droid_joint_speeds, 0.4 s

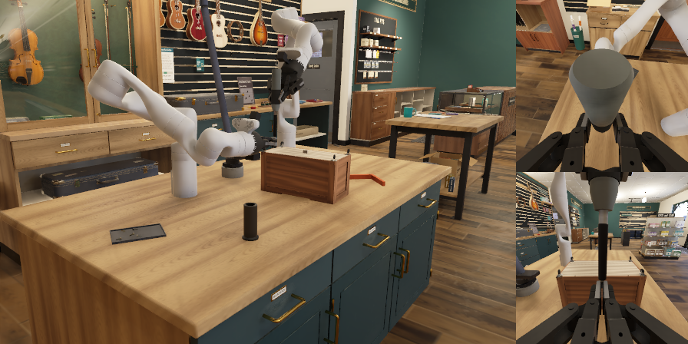R joints -67 71 -60 106 -23 66 124, 414 -254 239, -9 99 -8, 100 9 0, 2. L joints 63 22 28 88 -62 47 -105, 412 -219 384, 10 -76 -64, -99 -14 1, 30. Camera 1226 -1304 464, -62 75 -24, 77 64 1

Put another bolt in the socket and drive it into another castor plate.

[0.00, 0.00, 0.00, 0.00, 0.00, 0.00, 0.00, 1.00, 0.01, -0.01, 0.00, 0.00, 0.01, 0.00, -0.01, 1.00]
